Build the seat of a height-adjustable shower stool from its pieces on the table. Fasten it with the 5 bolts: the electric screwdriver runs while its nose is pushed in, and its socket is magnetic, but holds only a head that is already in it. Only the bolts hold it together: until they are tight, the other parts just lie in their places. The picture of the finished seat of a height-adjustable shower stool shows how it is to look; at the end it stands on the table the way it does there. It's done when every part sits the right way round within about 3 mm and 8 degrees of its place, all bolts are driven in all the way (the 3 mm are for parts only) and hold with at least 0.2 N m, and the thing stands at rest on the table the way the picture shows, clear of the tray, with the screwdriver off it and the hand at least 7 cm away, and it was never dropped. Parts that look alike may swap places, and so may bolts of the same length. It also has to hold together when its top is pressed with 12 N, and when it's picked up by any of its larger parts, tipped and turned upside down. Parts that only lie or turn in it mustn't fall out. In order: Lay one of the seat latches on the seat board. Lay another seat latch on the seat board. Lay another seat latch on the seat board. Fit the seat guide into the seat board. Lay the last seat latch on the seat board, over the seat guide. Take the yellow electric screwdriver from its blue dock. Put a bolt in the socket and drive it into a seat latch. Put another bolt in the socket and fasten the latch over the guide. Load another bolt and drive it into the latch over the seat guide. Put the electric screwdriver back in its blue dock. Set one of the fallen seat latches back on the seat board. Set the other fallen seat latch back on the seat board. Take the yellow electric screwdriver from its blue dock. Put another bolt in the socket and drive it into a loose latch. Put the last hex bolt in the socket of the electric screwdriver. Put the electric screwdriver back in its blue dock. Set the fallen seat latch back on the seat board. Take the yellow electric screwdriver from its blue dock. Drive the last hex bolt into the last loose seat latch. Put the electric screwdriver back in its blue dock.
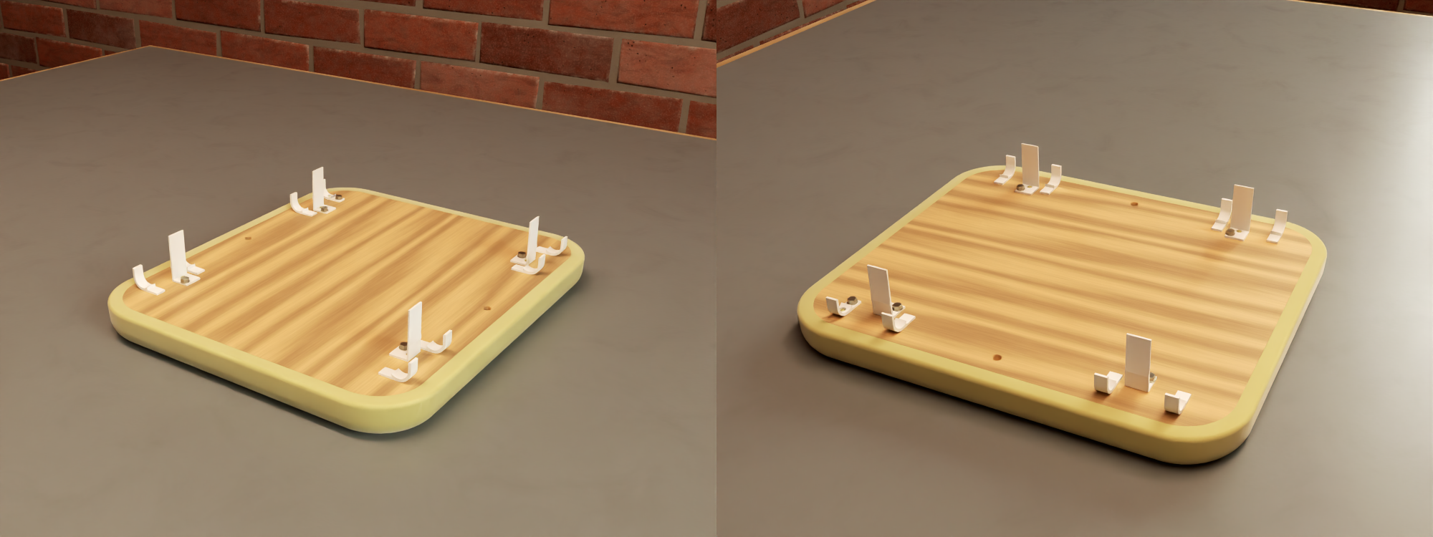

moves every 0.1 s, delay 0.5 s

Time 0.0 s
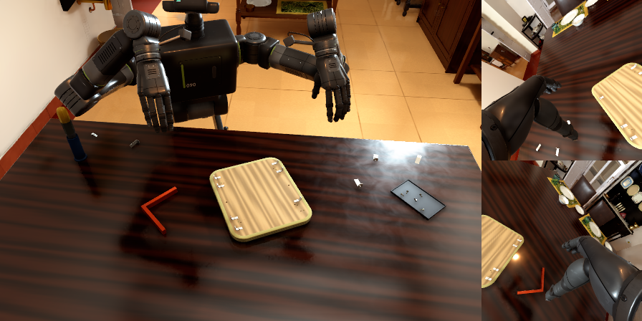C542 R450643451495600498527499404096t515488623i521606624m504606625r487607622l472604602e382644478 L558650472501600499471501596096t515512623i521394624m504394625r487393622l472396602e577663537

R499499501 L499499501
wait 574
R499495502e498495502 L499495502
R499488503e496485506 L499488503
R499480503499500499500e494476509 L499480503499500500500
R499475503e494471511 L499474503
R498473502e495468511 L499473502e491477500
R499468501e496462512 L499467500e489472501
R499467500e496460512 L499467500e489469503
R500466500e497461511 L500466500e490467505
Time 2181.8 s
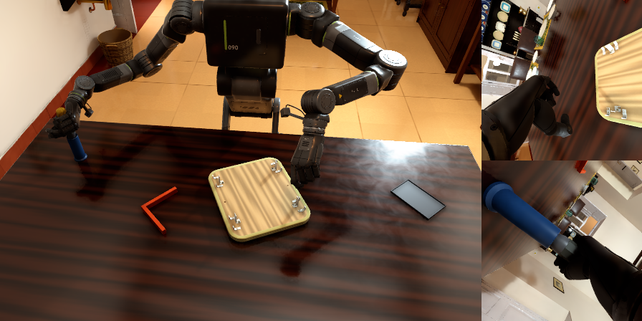C542 R335697499429507430570512430000t516554619i524551624m505541618r490537572l478536570e400689608 L546686431527594479559501581028t516483607i516423608m506457574r490460566l479461560e611643506

Rt497446507i498544502m502551510r496534546l498515530
Rt495444505i497544498m500554506r497557546l495548537
Rt499462497m497536497r498563523l493561522
Rt501480495i499512496m497517497r501532504l495545502
Rt501489497i499506498m498508498r501514498l499522493
Rr500506499l500509495
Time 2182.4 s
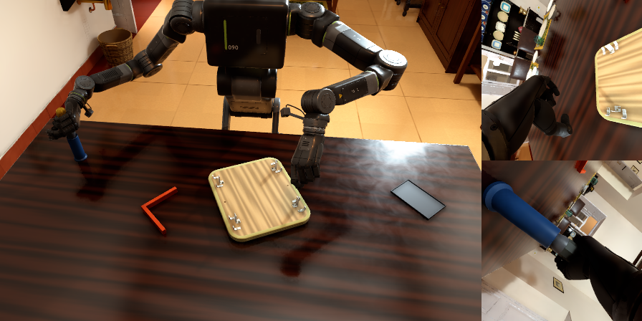C542 R335697499429507430570512430006t518542624i524568629m507557625r490538586l479536576e401689608 L546686431527594479559501581028t516483607i516423608m506457574r490460566l479461560e611643506

hold
R506498505
R515497514
R523495522
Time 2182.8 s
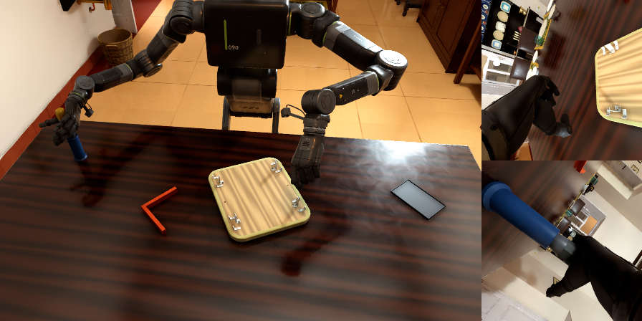C542 R335697499429507430570512430096t515491624i521601626m504604626r488601623l471598606e400689608 L547686431527594479559501581028t516483607i516423608m506457574r490460566l479461560e611643506

R528493526
R529493527
R529495528e527497530
R525496525
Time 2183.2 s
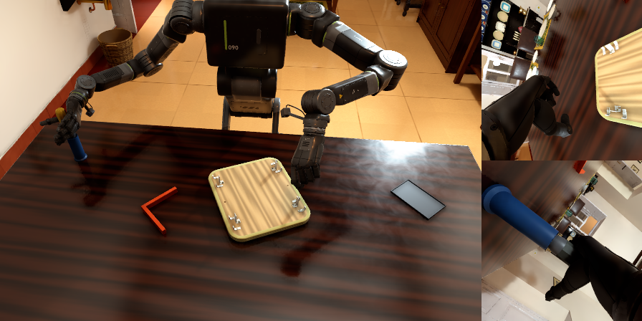C542 R337697500429507430570512430096t515487623i521604625m504606625r487607622l472601604e401689609 L547686431527594479559501581028t516483607i516423608m506457574r490460566l479461560e611643506

R519497520
R513498512
hold
hold
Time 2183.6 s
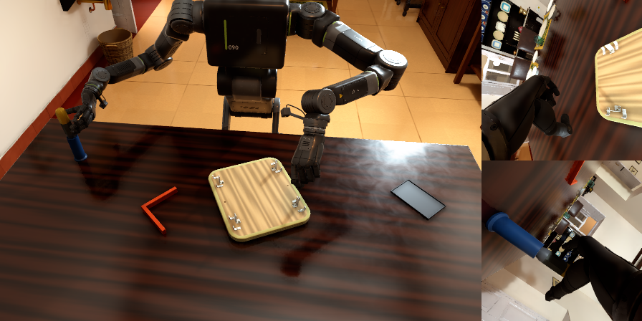C542 R348695511428507431570512429096t515487623i521604625m504606625r487607622l472601604e410689621 L547686431527594479559501581028t516483607i516423608m506457574r490460566l479461560e611643506

hold
hold
hold
hold
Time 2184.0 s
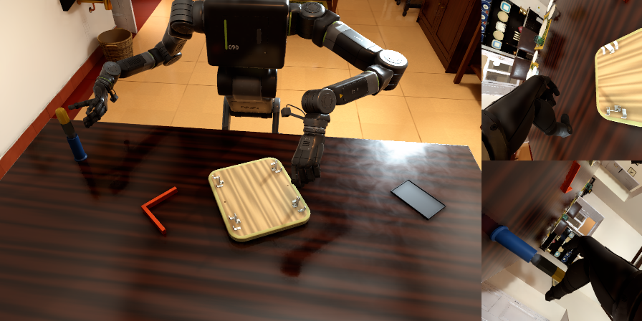C542 R355694519428507431570512429096t515487623i521604625m504606625r487607622l472601604e419688629 L547686432527594479559501581028t516483607i516423608m506457574r490460566l479461560e611643506

hold
hold
hold
hold
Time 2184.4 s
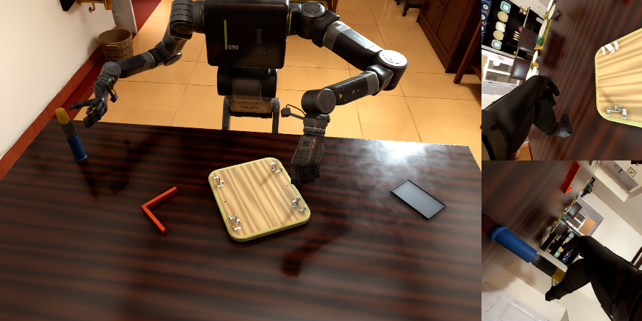C542 R355694519428507430570512429096t515487623i521604625m504606625r487607622l472601604e419688629 L547686431527594479559501581028t516483607i516423608m506457574r490460566l479461560e611643506

hold
hold
hold
hold
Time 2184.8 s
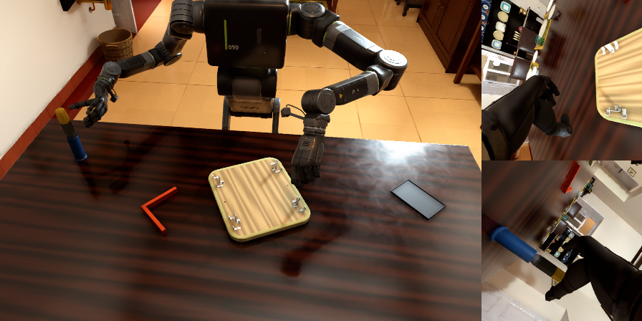C542 R355694519428507430570512429096t515487623i521604625m504606625r487607622l472601604e419688629 L547686431527594479559501581028t516483607i516423608m506457574r490460566l479461560e611643506

done
